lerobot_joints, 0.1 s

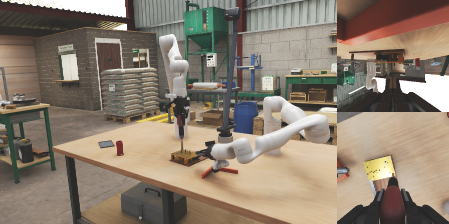R joints 18 22 -28 100 13 60 -70, 387 -75 975, 2 0 -100, -34 -94 -1, 35. L joints -41 96 -76 86 17 61 97, 482 111 846, -33 -90 -29, 94 -34 0, 0. Camera 1568 829 1297, -75 -63 -18, -64 77 -5
{"right_j1.pos": 17.5, "right_j2.pos": 22.0, "right_j3.pos": -28.2, "right_j4.pos": 100.5, "right_j5.pos": 12.6, "right_j6.pos": 59.6, "right_j7.pos": -70.2, "right_grip.pos": 41, "left_j1.pos": -40.5, "left_j2.pos": 96.2, "left_j3.pos": -76.1, "left_j4.pos": 85.6, "left_j5.pos": 17.0, "left_j6.pos": 60.9, "left_j7.pos": 97.3, "left_grip.pos": 0}

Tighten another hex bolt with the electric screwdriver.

{"right_j1.pos": 17.2, "right_j2.pos": 21.3, "right_j3.pos": -28.4, "right_j4.pos": 99.0, "right_j5.pos": 11.8, "right_j6.pos": 61.7, "right_j7.pos": -69.4, "right_grip.pos": 30, "left_j1.pos": -40.5, "left_j2.pos": 96.2, "left_j3.pos": -76.1, "left_j4.pos": 85.7, "left_j5.pos": 17.0, "left_j6.pos": 60.9, "left_j7.pos": 97.3, "left_grip.pos": 0}
